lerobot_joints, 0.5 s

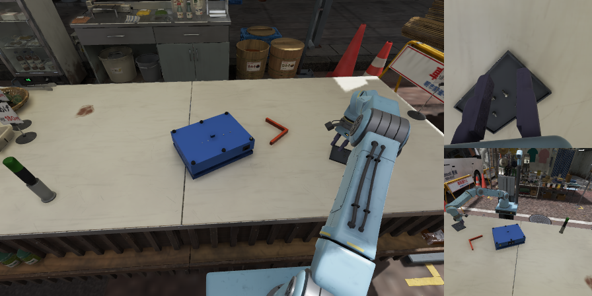R joints 35 65 5 49 -24 94 4, 623 -326 75, -12 24 -96, 91 42 -1, 26. Torso joints 472. Base. Camera 21 180 701, 69 -4 -72, -6 -100 0
{"j1.pos": 34.6, "j2.pos": 65.2, "j3.pos": 5.4, "j4.pos": 49.4, "j5.pos": -24.1, "j6.pos": 93.9, "j7.pos": 4.3, "grip.pos": 36, "t1.pos": 471.9, "forward.pos": 0.0, "left.pos": 0.0, "turn_left.pos": 0.0}

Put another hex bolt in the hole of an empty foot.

{"j1.pos": 39.1, "j2.pos": 67.4, "j3.pos": 4.6, "j4.pos": 47.0, "j5.pos": -26.0, "j6.pos": 78.8, "j7.pos": 6.1, "grip.pos": 36, "t1.pos": 471.2, "forward.pos": 0.0, "left.pos": 0.1, "turn_left.pos": 0.0}
